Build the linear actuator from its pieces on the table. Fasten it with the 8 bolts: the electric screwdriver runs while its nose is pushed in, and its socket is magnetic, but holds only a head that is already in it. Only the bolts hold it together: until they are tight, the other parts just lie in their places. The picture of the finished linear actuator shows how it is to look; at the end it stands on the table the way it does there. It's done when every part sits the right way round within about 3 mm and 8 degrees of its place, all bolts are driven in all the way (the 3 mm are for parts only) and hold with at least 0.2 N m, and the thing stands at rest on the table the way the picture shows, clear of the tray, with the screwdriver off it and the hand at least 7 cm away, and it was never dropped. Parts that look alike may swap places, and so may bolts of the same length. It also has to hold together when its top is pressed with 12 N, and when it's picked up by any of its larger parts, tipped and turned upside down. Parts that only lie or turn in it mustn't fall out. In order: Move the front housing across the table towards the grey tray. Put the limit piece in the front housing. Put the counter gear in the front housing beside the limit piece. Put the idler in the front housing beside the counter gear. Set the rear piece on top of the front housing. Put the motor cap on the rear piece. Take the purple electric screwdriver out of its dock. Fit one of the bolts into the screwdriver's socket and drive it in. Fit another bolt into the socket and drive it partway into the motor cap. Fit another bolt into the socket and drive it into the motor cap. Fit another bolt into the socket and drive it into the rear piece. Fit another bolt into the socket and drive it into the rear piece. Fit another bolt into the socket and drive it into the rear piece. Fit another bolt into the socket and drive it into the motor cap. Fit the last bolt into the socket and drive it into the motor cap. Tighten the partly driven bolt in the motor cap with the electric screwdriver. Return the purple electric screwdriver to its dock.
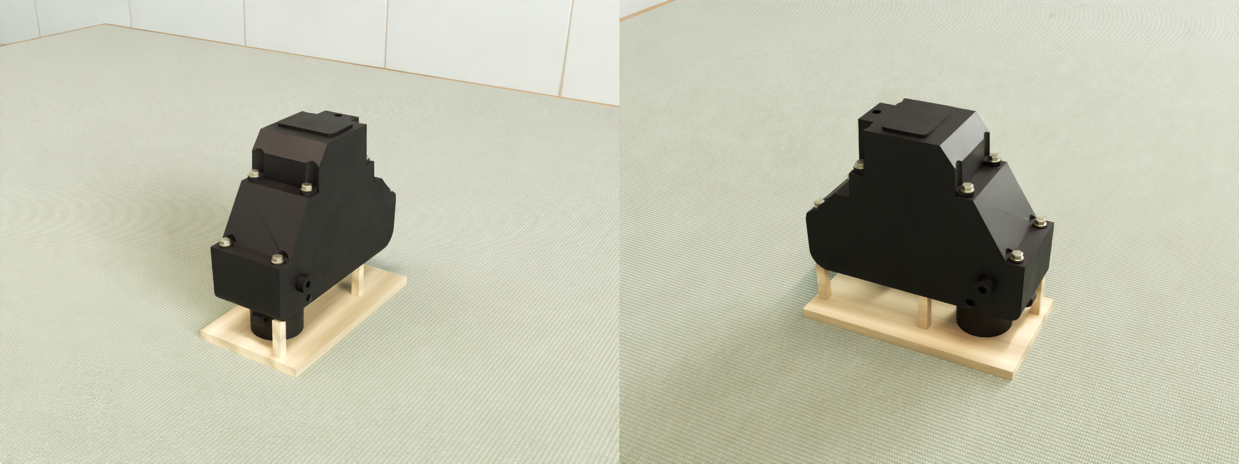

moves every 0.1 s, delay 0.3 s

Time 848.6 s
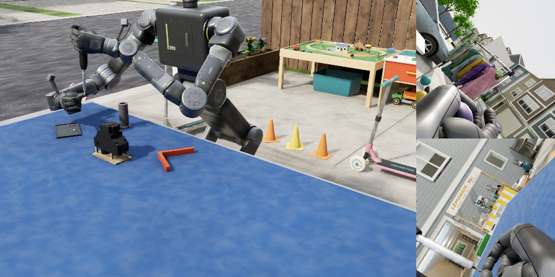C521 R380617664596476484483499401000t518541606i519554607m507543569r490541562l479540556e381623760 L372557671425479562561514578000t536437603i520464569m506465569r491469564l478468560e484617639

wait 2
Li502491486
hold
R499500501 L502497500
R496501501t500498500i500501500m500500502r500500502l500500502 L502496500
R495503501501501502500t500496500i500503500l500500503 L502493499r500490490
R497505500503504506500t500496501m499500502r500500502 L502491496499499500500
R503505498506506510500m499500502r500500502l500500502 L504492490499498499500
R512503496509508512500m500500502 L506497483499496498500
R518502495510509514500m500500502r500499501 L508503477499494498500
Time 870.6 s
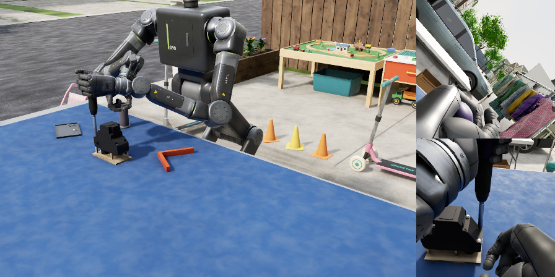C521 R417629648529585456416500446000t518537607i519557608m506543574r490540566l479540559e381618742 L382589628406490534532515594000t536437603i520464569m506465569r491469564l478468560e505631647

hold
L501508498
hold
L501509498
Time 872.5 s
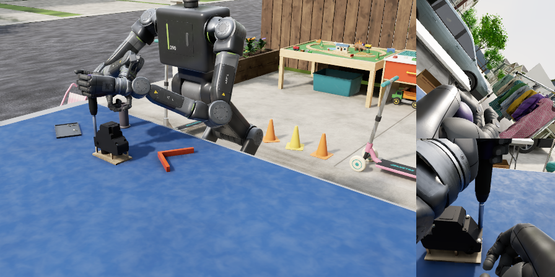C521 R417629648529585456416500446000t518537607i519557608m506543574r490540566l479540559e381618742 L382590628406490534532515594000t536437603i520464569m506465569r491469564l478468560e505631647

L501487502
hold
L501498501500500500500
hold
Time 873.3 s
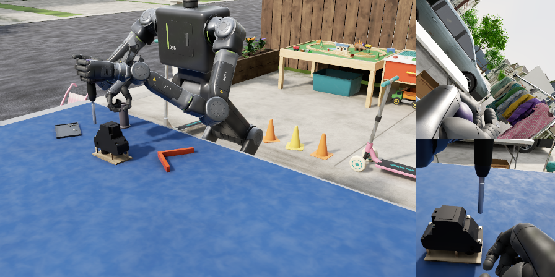C521 R417629648529585457416501446000t518537607i519557608m506543574r490540566l479540559e381618742 L382576627406489533532514594000t536437603i520464569m506465569r491469564l478468559e502626641

hold
hold
hold
hold
hold
hold
hold
hold
hold
hold
hold
hold
hold
hold
Lr499489491
hold
hold
hold
hold
hold
hold
hold
hold
Ll501491490
hold
hold
Lr499490490
Ll500492489
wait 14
R500499501t500497500i499503500
R497499503500500501500
R493500506501499502500
R486502510502496503500
R479504515503494504500
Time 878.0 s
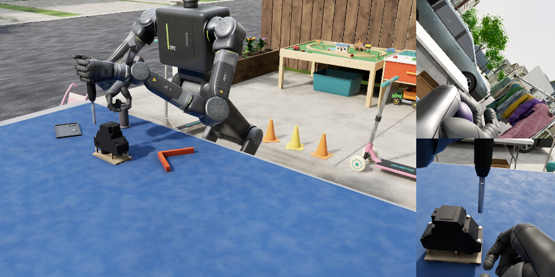C521 R416629648529585457416501446000t518537607i519557608m506543574r490540566l479540559e381618742 L382577627406489533532514594000t536437603i520464569m505465569r491469564l478468560e502626642

R470505520504493506500 Li501490487
R464505524506491507500e475479534 L500498502
R460505525507490507500 Lm499491491l499492489
R459505525506490507500
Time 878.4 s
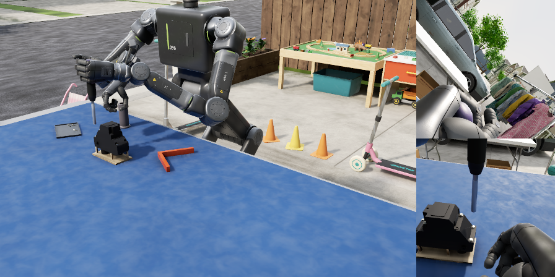C521 R411630652527588460419499442002t518534607i518560608m506543574r490540566l479540559e377616748 L382577627406489533532514594000t536437603i520464569m505465569r491469564l478468560e502626642

R458506527506490508500
R459506528507490508500 Ll500492489
R458505528507490508500e487471536
R457505528506490508500 Lm500490492
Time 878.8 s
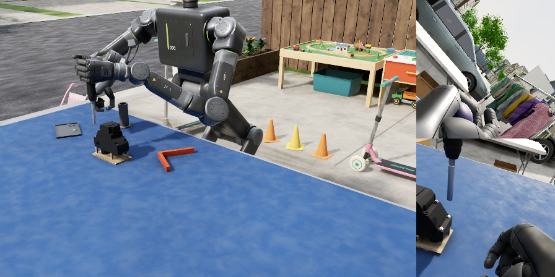C521 R396633662523593471427497432002t518534607i518560608m506543574r490540566l479540559e368608762 L382577627406490533532514594000t535437603i520464569m505465569r491469564l477468560e501626642

R457506528506490508500
R458507528507490508500
R458507528507490508500 Ll501492489
R459507528507490508500 Lm501491492
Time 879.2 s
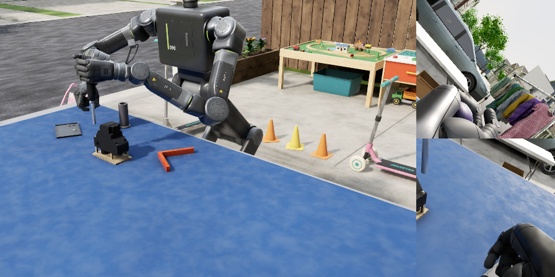C521 R378636673516597482438496422002t518534607i518560608m506543574r490540566l479540559e363597777 L382576627406489533532514594000t535437603i520464569m505465569r491469564l478468560e502626642

R462508527506490508500
R465511525506491507500
R476517517504494505500
R488522508502497503500 Li502491487
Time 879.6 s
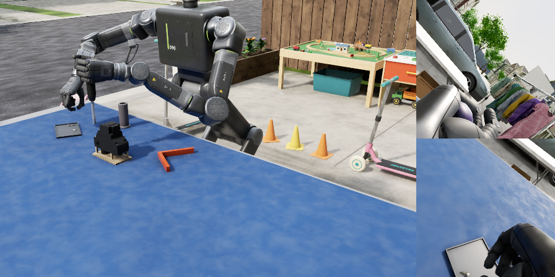C521 R361639685507600493450498414002t518534607i518560608m506543574r490540566l479540559e362589788 L382577627406490533532514594000t535437603i520464569m505465569r491469564l478468560e502626642

R498520502
R500512500
R501505500
hold
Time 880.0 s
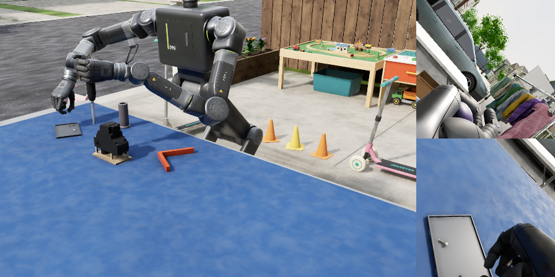C521 R350646692500600499458499409002t518534607i518560608m506543574r490540566l479540559e363586793 L382576628406490533532514594000t535437603i520464569m506465569r491469564l478468560e502626642

Lm499490492
hold
hold
hold
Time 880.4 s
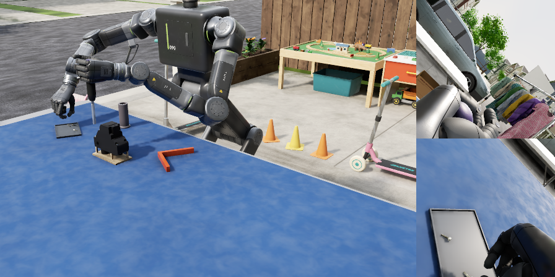C521 R350650692500600499458499409002t518534607i518560608m506543574r490540566l479540559e363588792 L382576627406490533532514594000t535437603i520464569m505465569r491469564l478468560e502626642

hold
hold
hold
hold
hold
Lm500490492
hold
hold
Ll500492489
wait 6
Lm501490492
hold
R501500500
R501504499500499500500 Li501491486
R502509499
R502514499500499500500
R502516500500499500500e500504496 Lm500491492
R501514500500498500500
R500509499500495500500
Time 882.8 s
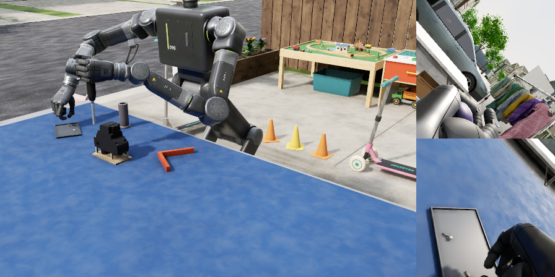C521 R349652692500600500459500409002t518534607i518560608m506543574r490540566l479540559e363588792 L382576627406490533532514594000t535437603i520464569m506465569r491469564l478468560e502626642

R500505498500489500500 Lm499490492
R499500497500483501500
R499498496500480501500
R499498496500479500500
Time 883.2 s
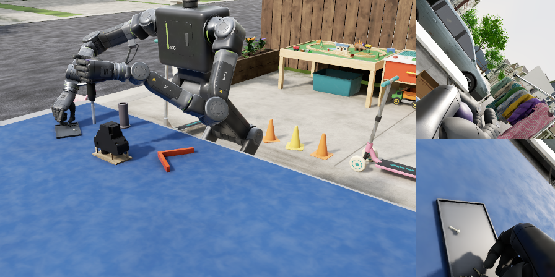C521 R350658692500600500462500408002t518534607i518560608m506543574r490540566l479540559e363590790 L382577627406490533532514594000t535437603i520464569m506465569r491469564l478468560e502626642

R500499496500479500500 Ll500492488
R500498495499478500500
R501499495500478500500
R500498495500479500500
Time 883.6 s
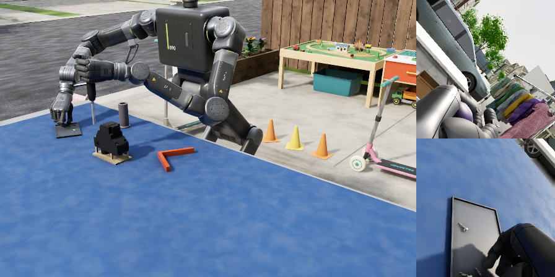C521 R349658690500600500486500401002t518534607i518560608m506543574r490540566l479540559e362588788 L382576627406490533532514594000t535437603i520464569m505465569r491469564l478468560e502626642

R501499495500479500500
R501499496500479500500 Ll500492489
R502499496500478500500 Li501490487m500490492
R502498496500478500500
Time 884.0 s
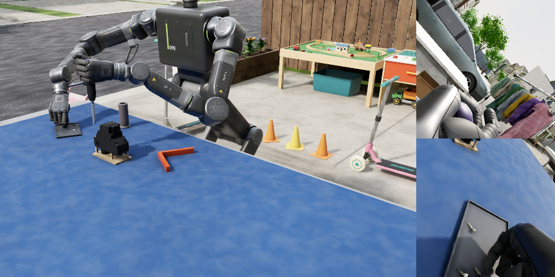C521 R348659688500600500515500401002t518534607i518560608m506543574r490540566l479540559e361589784 L382576627406490533532514594000t535437603i520464569m505465569r491469564l478468559e502626642

R503498495500479500500
R503498495500479501500
R503499496500479501500
R503499496500479500500
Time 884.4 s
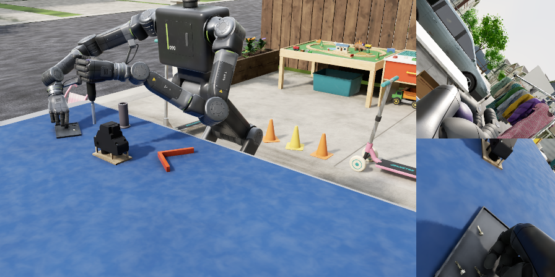C521 R349659687500600500544500410002t518534607i518560608m506543574r490540566l479540559e361592777 L382577627406490533532514594000t535437603i520464569m505465569r491469564l478468559e502626642

R504498496500479500500e499500476
R504496496500481500500
R503493498500486500500
R502490499500494500500t500501500 Lm501490492
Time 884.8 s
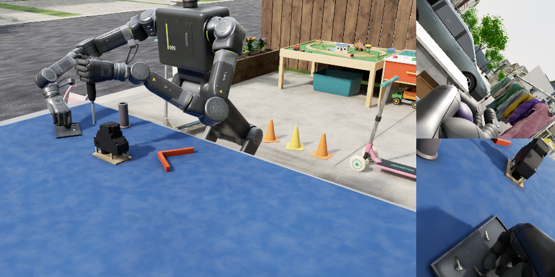C521 R349659685500600500568500426002t518534607i518560608m506543574r490540566l479540559e360594769 L382577627406490533532514594000t535437603i520464569m505465569r491469564l478468559e502626642

R502489500500506500500t500503499i500498499r500500499 Li502490487l501491489
R502490501500516501500t501506497i501496498m500500497r500500497l500500498
R502492503500520500500t501506497i501494498
R502493503500521500500i501496498m500500497r500500497l501500497
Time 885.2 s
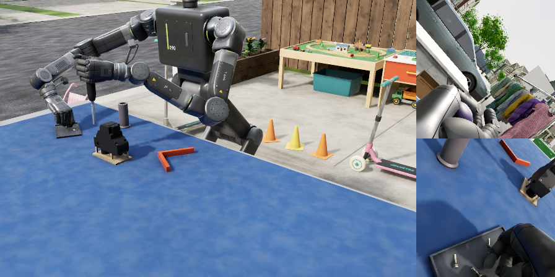C521 R350657684500600499581499441002t518534607i518560608m506543574r490540566l479540559e360593763 L382577627406490533532514594000t535437603i520464569m506465569r491469564l478468559e502626642

R503495502500521500500t500503499m500500497r500500497 Lm500490492
R503494501500522500500i500498500m500500497r500500497l501500498
R503494502500521500500t499496503i499503503m500500499r500500499l500500499e499491519
R502494503500521500500m500499504r500501504l500500504 Lm499490492
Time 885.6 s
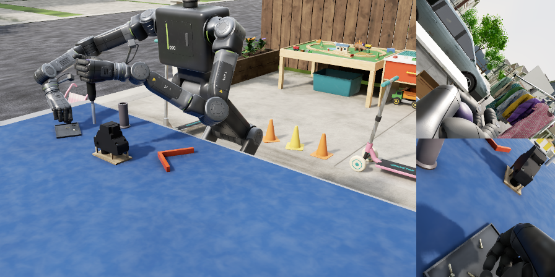C521 R350654685500600500564500423000t518540604i519555606m506543571r490540563l479540557e360591771 L382576628406490533532514594000t535437603i520464569m506465569r491469564l478468559e502626642

R502494502500521500500 Ll500492489
R503495502500521500500
R503495502500521500500m500501502r500500502l500500501
R502495502500521500500
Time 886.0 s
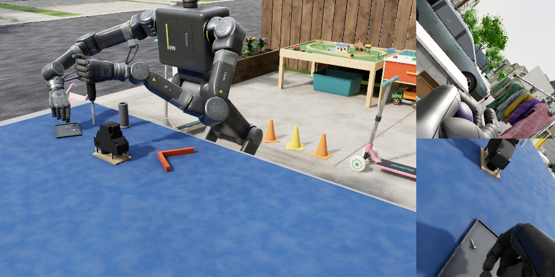C521 R351652685500600500539500408000t518538606i519556608m506543570r490540562l479539556e360588779 L382577627406490533532514594000t535437603i520464569m506465569r491469564l478468559e502626642

R502495501500521500500
R502495501500522500500
R502495501500522500500
R502495502500521500500m500500501
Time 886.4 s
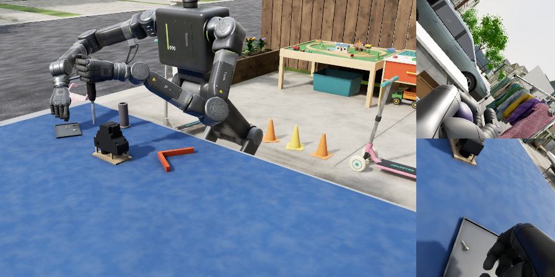C521 R351650686500600500511500401000t517537606i518557608m506543573r490540566l479539560e360586784 L382576627406490533532514594000t535437603i520464569m505465569r491469564l478468559e501626642

R502495501500521501500
R502496501500522501500
R502497501500521500500
R501497500500521500500
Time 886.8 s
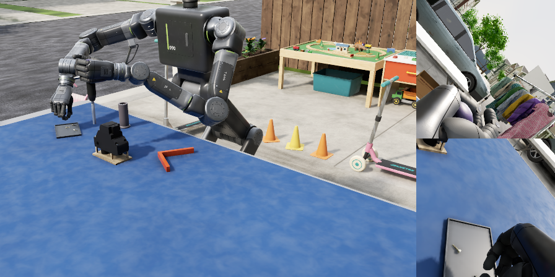C521 R352649686500600500482500402000t517537607i518557608m506543574r490540566l479539560e361586787 L382577627406490533532514594000t535437603i520464569m505465569r491469564l478468559e501626642

R502498500500521500500 Ll500492490
R502498500500522500500 Lm500490492
R502499500500521500500e500507491
R501499499500521500500
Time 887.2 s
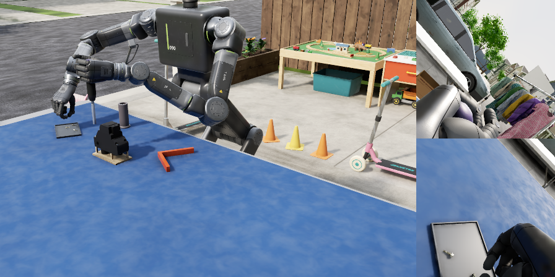C521 R352648687500600500455500411000t517537607i518557608m506543574r490540566l479539560e361588787 L382576627406490533532514594000t535437603i520464569m505465569r491469564l478468559e501626642

R501498499500521501500
R502499500500521500500 Li501491486
R501499501500521500500
R501498500500521500500 Lr498490491
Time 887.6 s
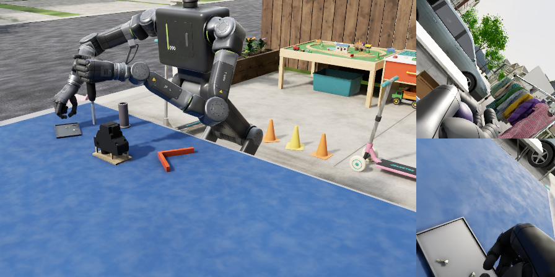C521 R352648686500600500431500428000t517537607i518557608m506543574r490540566l479539560e361591783 L382577627406490533532514594000t535437603i520464569m505465569r491469564l478468560e501626641

R501498500501521501500
R502499500501521500500
R502500500501521500500
R501500499500521500500e502508480 Lr499490490
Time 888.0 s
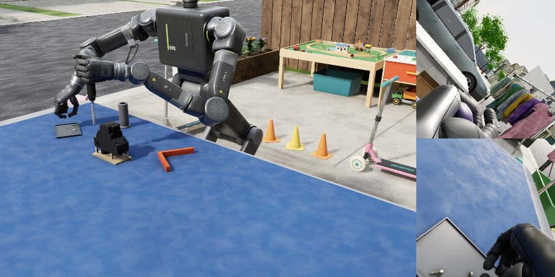C521 R352648686500600499413500451000t517537607i518557608m506543574r490540566l479539560e362596778 L382576627406490533532514594000t535437603i520464569m505465569r491469564l478468560e501626642

R501499499500521501500
R501499500500521501500
R502499500501521500500 Ll500492489
R501500501501521500500 Lm501491492
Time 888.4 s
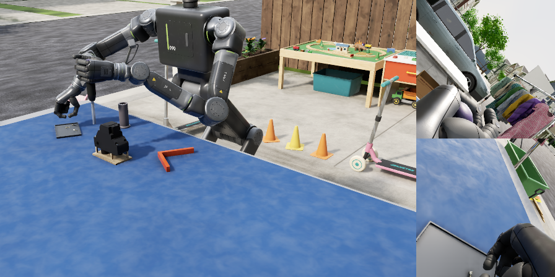C521 R352648686500600500402500479000t517537607i518557608m506543574r490540566l479539560e363600771 L382577627406490533532514594000t535437603i520464569m505465569r490469564l478468560e501626642

R501500500500521500500
R501501501500521500500 Lr500490490
R501501500500521500500
R501501500501521500500e502499481
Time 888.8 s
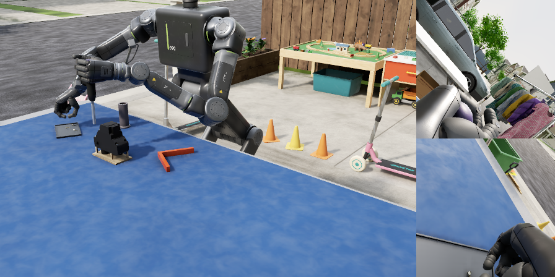C521 R352648686500600500400500508000t517537607i518557608m506543574r490540566l479539560e365603763 L382576627406490533532514594000t535437603i520464569m506465569r490469564l478468560e501626642

R501500500500521500500e492482480
R501500500500521501500e486470480 Lm500490492
R501500501500521500500e488469481
R501499501500521500500e492473481
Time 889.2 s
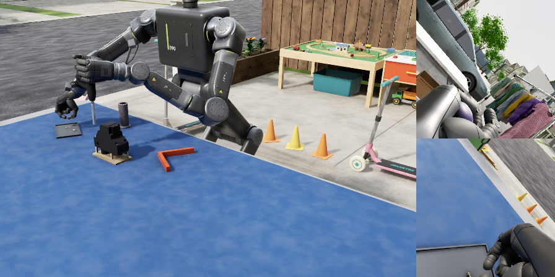C521 R352649686501600500407501536000t517537607i518557608m506543574r490540566l479539560e367606755 L382576627406490533532514594000t535437603i520464569m506465569r491469564l478468560e501626642

R501499501500521500500e495478482
R501500501500521500500e497483482 Lm499490492
R500500500500521500500e499486484 Lr499490491
R500499500500519500500e500490486
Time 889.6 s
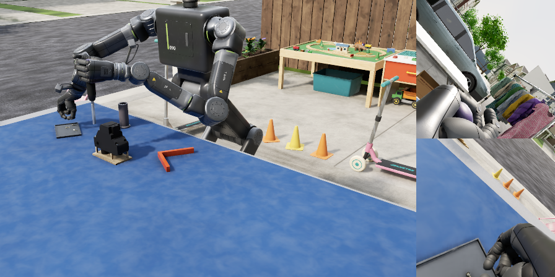C521 R352650686500600500421500562000t517537607i518557608m506543574r490540566l479539560e363595748 L382576627406489533532514594000t535437603i520464569m506465569r491469564l478468560e501626642

R501499500500514500500
R501499501500509499500e500496494
hold
R501498500500501500500
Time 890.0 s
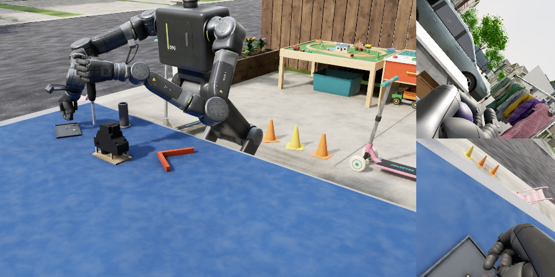C521 R352650686499600500442500581000t517537607i518557608m506543574r490540566l479539560e362589742 L382577627406489533532514594000t535437603i520464569m505465569r491469564l478468560e502626642

Li502491487
R501499500
hold
hold
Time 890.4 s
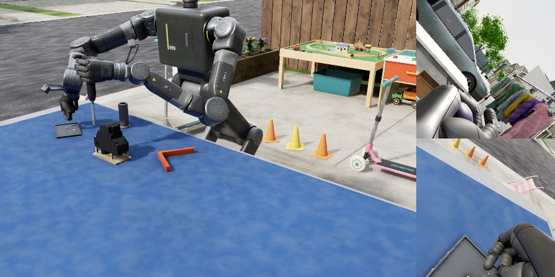C521 R352650686500600500449500586000t517537607i518557608m506543574r490540566l479539560e362588741 L382576627406489533532514594000t535437603i520464569m505465569r491469564l478468560e501626642

Lm500490492
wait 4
Lr498490490
hold
R501500501500499500500
R501503501500497500500
R501508501500495500500 Lm501491492
R501512501500492500500 Lr499490490
R501514502500492500500
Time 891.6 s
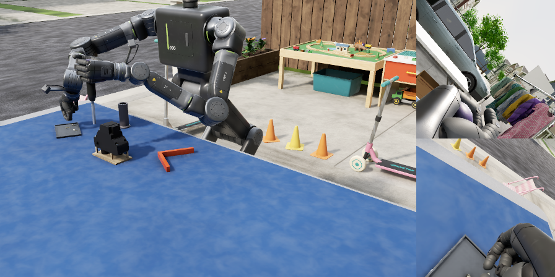C521 R352651686500600500448500585000t517537607i518557608m506543574r490540566l479539560e362588741 L382577627406490533532514594000t536437603i520464569m505465569r490469564l478468560e502626642

R501513502500493500500
R501510501
R501507500 Lm500490492
R501505499 Lr500490491
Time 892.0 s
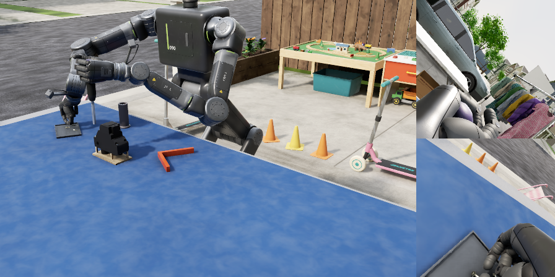C521 R352656687500600500440500580000t517537607i518557608m506543574r490540566l479539560e362590742 L382577627406490533532514594000t536437603i520464569m506465569r491469564l478468560e502626642

hold
hold
Li501490487
Lm499490492
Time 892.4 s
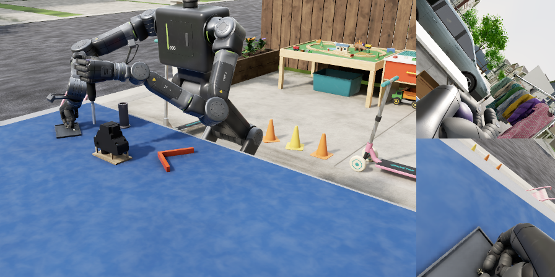C521 R352659687500600500438500579000t517537607i518557608m506543574r490540566l479539560e363591742 L382577627406490533532514594000t536437603i520464569m506465569r491469564l478468560e501626642

hold
Lr499490490
hold
R501499501
R501500501
hold
R501500500
R501501500
Rt500502500i500498500
Rt500505500i500495500
Ll501492488
Rt500504500i500496500
